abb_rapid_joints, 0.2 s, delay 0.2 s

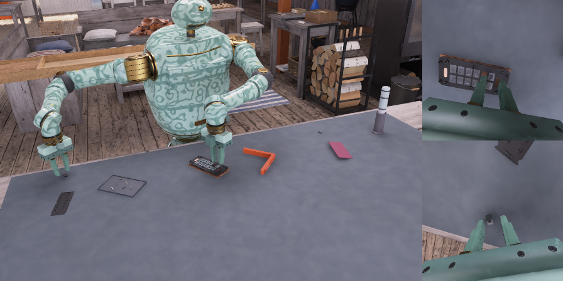R joints 117 124 -110 106 -130 99 -69, 228 -626 790, 0 0 -100, 37 -93 0, 32. L joints 94 -9 -90 66 114 -106 39, 509 -108 805, 0 0 -100, 94 34 0, 24. Torso joints 207. Base. Camera 1531 -666 1503, -78 41 -47, 49 87 -5
T_ROB_R: MoveAbsJ [116.7,124.2,-110.3,105.6,-129.7,99.0,-68.9], vmax, fine, tool0;
T_ROB_R: g_MoveTo 32.0;
T_ROB_L: MoveAbsJ [94.4,-9.4,-90.0,65.7,113.8,-106.2,38.8], vmax, fine, tool0;
T_ROB_L: g_MoveTo 24.0;
Set_torso [207.0];
Set_base [0.0,0.0,0.0];

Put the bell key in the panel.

T_ROB_R: MoveAbsJ [116.1,125.2,-108.4,107.6,-129.9,100.6,-68.8], vmax, fine, tool0;
T_ROB_L: MoveAbsJ [95.1,-9.3,-89.9,66.3,114.4,-106.6,39.4], vmax, fine, tool0;
Set_torso [203.0];
